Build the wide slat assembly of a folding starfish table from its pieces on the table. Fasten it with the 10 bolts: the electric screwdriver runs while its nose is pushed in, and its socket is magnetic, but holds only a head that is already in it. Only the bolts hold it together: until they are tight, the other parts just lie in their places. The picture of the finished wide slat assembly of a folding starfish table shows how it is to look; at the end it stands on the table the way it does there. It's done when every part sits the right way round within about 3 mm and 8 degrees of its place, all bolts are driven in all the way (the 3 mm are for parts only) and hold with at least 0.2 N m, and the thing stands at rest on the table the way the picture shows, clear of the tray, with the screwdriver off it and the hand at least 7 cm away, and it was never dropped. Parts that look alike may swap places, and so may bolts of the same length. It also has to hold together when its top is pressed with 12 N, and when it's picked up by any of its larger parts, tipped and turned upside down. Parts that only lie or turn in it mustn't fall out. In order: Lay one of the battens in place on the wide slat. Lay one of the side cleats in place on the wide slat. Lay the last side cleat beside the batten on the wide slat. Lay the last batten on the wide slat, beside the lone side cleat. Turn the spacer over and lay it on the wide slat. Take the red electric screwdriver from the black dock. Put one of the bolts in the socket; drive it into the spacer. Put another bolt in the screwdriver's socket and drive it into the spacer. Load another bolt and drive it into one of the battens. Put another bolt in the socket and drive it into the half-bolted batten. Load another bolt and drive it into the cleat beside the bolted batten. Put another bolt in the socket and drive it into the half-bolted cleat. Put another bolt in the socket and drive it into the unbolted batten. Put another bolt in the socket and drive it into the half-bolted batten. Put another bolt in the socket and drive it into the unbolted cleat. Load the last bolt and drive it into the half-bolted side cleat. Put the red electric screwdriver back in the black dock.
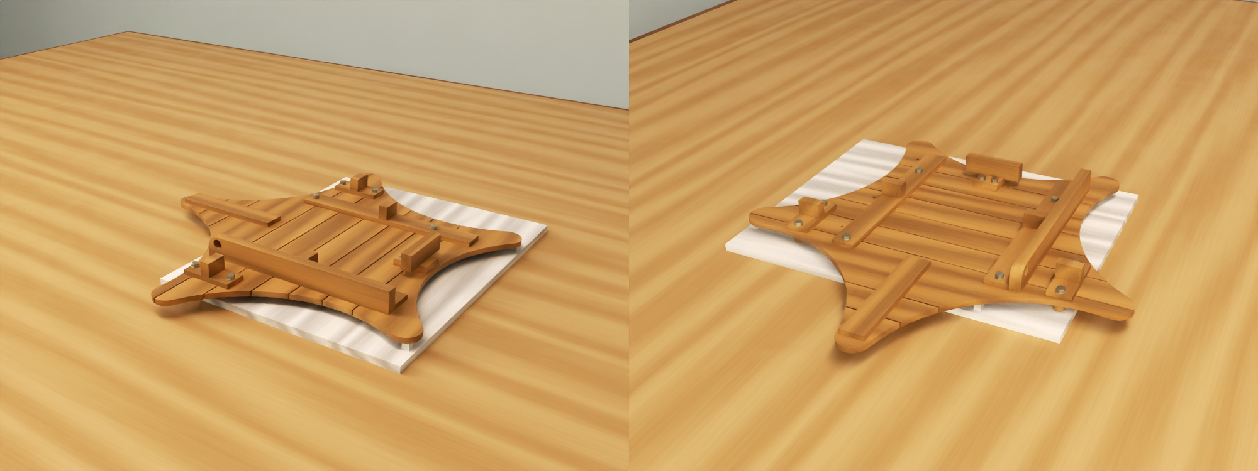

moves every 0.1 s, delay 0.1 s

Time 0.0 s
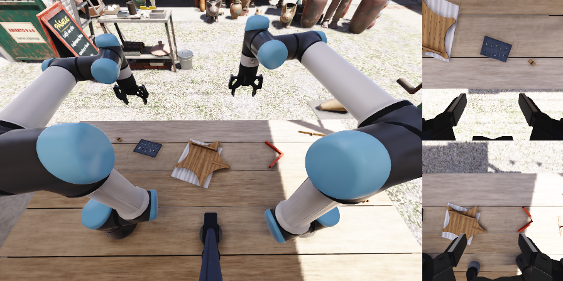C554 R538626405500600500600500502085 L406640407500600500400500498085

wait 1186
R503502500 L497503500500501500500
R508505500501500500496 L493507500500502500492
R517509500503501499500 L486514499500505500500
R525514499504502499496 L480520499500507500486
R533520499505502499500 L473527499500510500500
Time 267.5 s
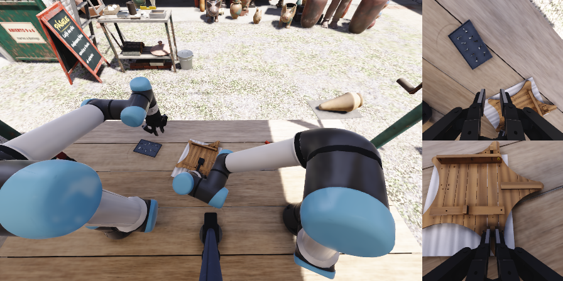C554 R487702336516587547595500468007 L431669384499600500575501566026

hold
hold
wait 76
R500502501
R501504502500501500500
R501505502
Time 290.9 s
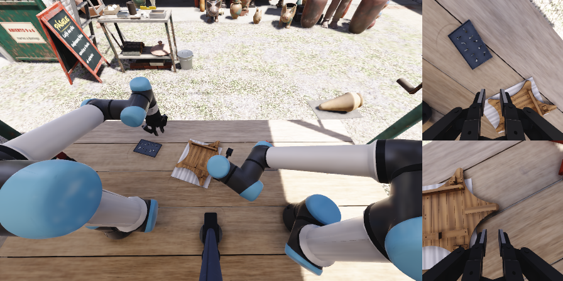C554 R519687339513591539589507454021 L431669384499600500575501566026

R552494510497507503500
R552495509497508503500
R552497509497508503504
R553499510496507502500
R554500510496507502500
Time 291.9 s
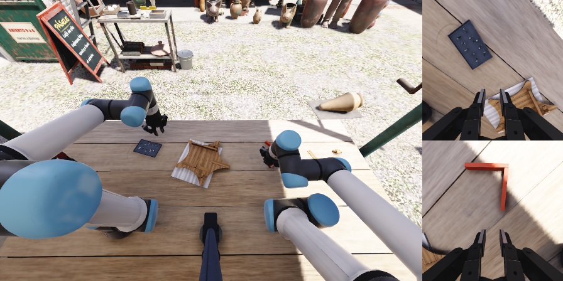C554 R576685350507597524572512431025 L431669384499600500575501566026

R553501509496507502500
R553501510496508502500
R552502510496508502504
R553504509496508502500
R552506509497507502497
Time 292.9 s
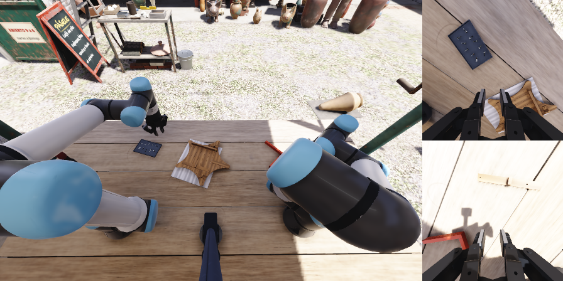C554 R637691362501600507548506412026 L431669384499600500575501566026

R550510510496508500500
R544509508497507500500
R535507507497505500500
R524505506498503500500
R515503504499502499500
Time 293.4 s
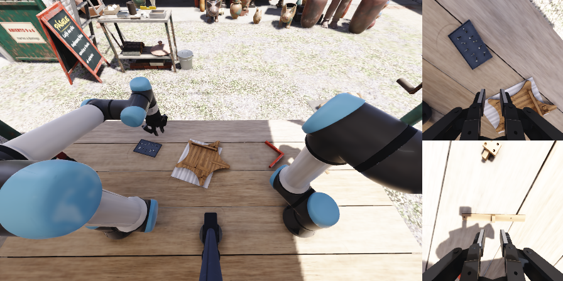C554 R658695365499600501538501408026 L431669384499600500575501566026

R507501502
R502500501
hold
hold
hold
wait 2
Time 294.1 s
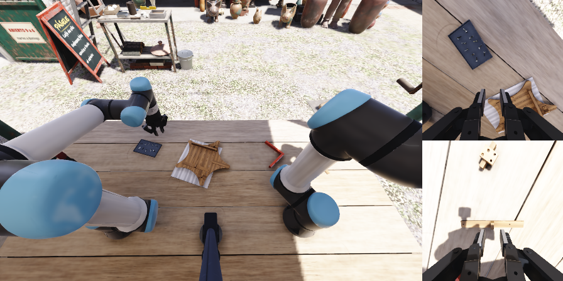C554 R660695366500600500537500407026 L431669384499600500575501566026

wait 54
R500501500
R499505500
R498511499
R497519499
R497523499
R498522499
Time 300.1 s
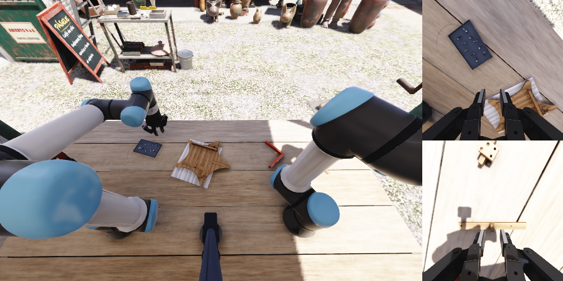C554 R659700366500600500537500407026 L431669384499600500575501566026

R499518500
R499513500
R499507500
R500503500
R500501500500501500474
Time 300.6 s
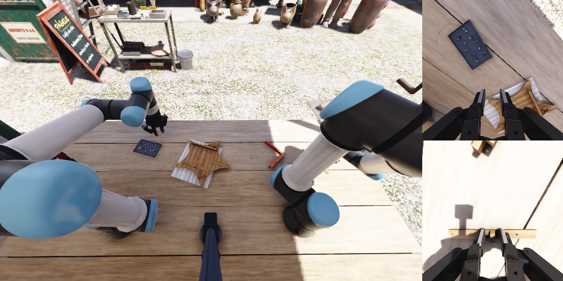C554 R658708366500600500537500407026 L431669384499600500575501566026

hold
R500500500500500500500
hold
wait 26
R500499500
R500497500
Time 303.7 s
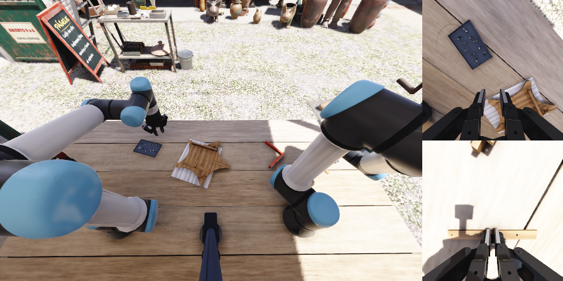C554 R658709366500600500537500407007 L431669384499600500575501566026

R500493500
R497489500500498500500
R494487501500496500500
R488487501500492500500
R482489502500488500500
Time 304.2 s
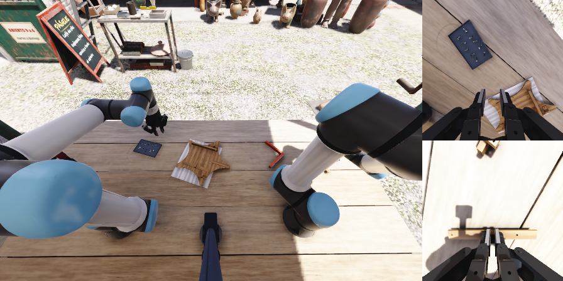C554 R657704366500600500540500408007 L431669384499600500575501566026

R476493502500485500500
R472497502499483501500
R470499503500481501500
R470499503500481501500
R470498503500481500500
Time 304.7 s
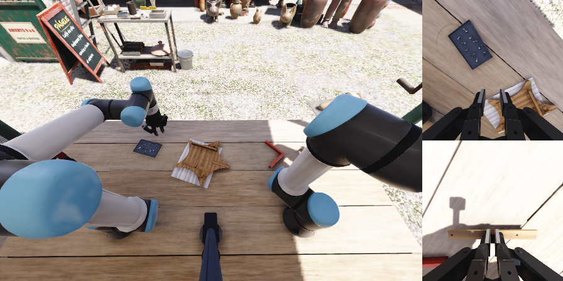C554 R644701367500600500564500423007 L431669384499600500575501566026

R470499503500481500500
R469499503500481501500
R469499503500481501500
R470498503500482501500
R471498502500482501500
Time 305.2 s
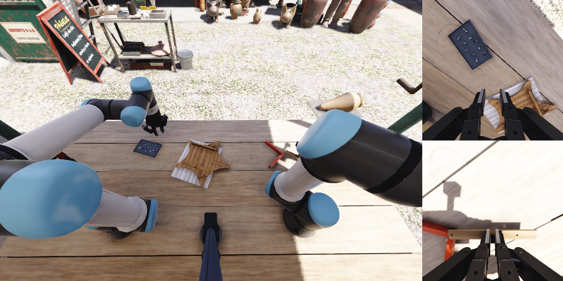C554 R627700368501600500588499452007 L431669384499600500575501566026

R471499502500481501500
R470499503500481501500
R469499503500481501500
R470499503501481501500
R470498503501482500500
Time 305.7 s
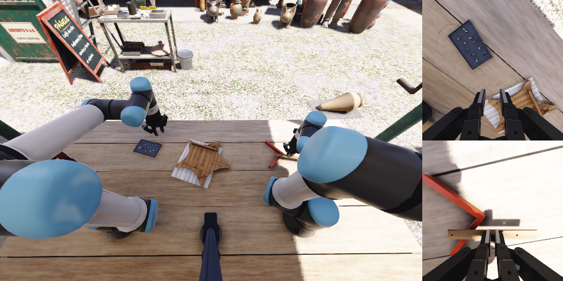C554 R610700370500600500599500486007 L431669384499600500575501566026

R470498503500481500500
R470499503500481501500
R470499502500482501500
R470499503500481501500
R470499503500481501500
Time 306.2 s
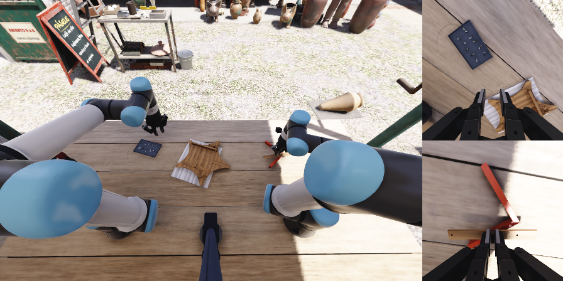C554 R594699371501600500598499521007 L431669384499600500575501566026

R471499503500481501500
R470498503500481501500
R470499503500481501500
R470499503500482501500
R470499502500482501500
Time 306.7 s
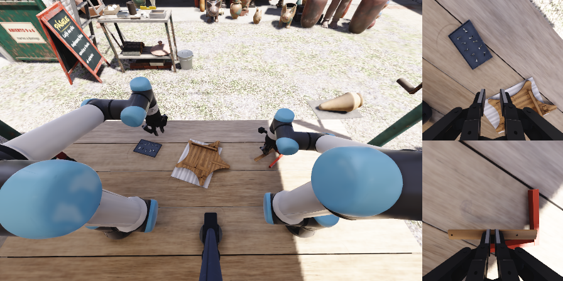C554 R577698372500600500584500555007 L431669384499600500575501566026

R470498503500481500500
R470498503500481500500
R471499503500481501500
R470499503500481501500
R470499503500482501500
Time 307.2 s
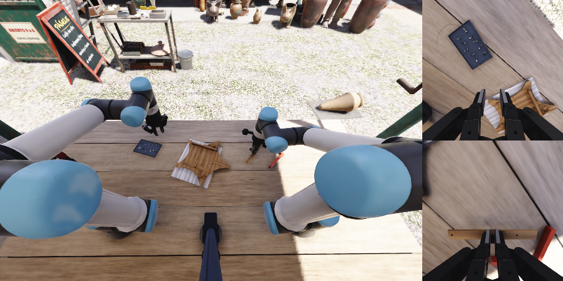C554 R560697374501600500559500581007 L431669384499600500575501566026

R470498503500482501500
R470498503500481501500
R470499503500481501500
R470499502500481501500
R470499502500481501500
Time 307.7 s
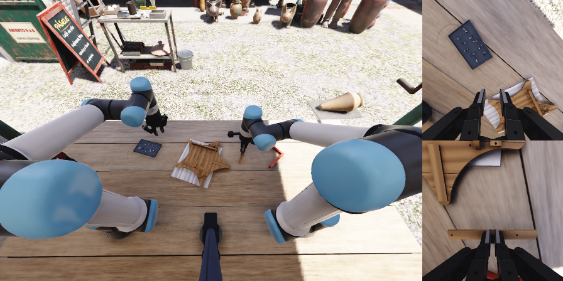C554 R544697375500600500527500596007 L431669384499600500575501566026

R470498503501481501500
R470499503500482501500
R470499503500481500500
R470499503500481500500
R470498503500482501500
